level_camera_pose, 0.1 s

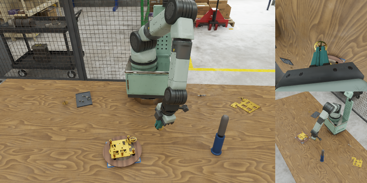R 79 711 737, -26 94 23, 38 32 -87, 4. Camera 806, -2 57 82, 100 3 0
R520678434474594523538532413004

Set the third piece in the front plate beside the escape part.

R513676431480596520526524406005
